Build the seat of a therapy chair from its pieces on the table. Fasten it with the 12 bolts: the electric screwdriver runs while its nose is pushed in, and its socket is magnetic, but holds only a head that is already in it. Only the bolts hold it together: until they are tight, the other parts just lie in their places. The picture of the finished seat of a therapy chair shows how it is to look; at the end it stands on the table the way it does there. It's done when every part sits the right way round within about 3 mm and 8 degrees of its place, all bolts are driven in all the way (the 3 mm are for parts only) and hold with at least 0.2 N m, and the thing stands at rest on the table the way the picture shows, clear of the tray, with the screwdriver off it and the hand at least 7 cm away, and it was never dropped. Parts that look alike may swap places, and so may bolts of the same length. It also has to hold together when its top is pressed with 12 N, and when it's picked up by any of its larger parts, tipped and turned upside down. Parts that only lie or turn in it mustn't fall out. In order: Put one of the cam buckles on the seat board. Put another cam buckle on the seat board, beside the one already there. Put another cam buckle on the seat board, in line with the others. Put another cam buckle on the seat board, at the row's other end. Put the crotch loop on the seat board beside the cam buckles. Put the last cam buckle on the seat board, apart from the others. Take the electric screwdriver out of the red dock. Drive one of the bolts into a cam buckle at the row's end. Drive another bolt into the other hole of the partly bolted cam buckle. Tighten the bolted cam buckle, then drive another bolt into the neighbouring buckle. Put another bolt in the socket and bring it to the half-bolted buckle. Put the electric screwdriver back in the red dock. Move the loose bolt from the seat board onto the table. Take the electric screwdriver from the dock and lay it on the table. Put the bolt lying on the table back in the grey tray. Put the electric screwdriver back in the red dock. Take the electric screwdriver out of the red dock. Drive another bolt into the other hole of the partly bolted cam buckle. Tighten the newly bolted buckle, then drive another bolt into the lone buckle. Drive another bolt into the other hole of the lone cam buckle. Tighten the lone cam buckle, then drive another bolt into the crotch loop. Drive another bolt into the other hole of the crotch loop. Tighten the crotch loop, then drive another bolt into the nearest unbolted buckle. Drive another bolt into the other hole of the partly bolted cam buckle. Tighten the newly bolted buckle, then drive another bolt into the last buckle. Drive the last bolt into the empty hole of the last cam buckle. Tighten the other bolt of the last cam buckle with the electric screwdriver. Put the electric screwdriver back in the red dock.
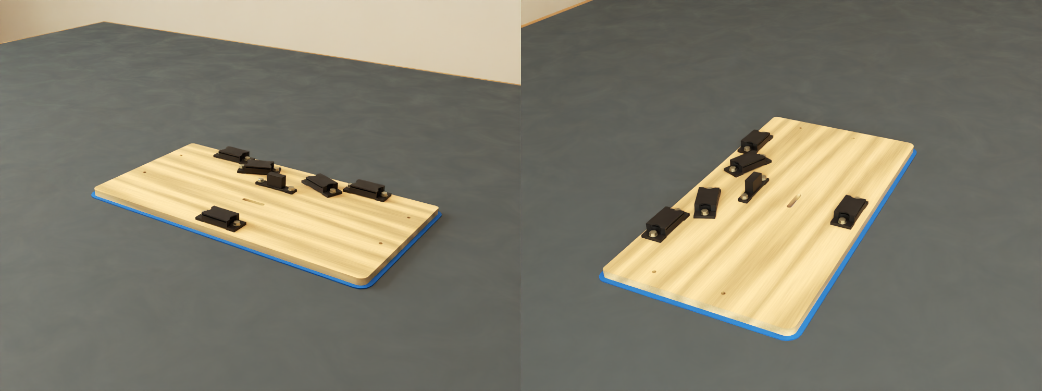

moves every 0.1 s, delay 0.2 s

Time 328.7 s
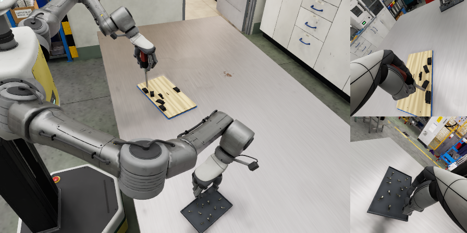C542 R527692365502600497411500454000t518539622i519563623m507547580r489544571e483613332 L465660510496600502407496538019t516468634i520432636m505433633r489454560e383595582

Lt496457479
Lt496457479
L499498500t496457479
Lt496457479
Lt496457479
Lt496457479
Lt496457479
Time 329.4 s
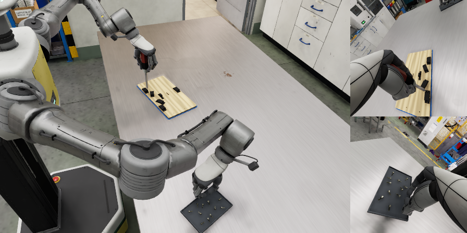C542 R527692365502600497411500454000t518539622i519563623m507547580r489544571e483613332 L465661510496600502407495538019t516468634i520432636m505433633r489454560e383595582

Lt496457479
Lt496457479
Lt496457479
Lt496457479
Lt496457479
Lt496457479
Lt496457479
Lt496457479
Lt496457479
Lt496457479
Lt496457479
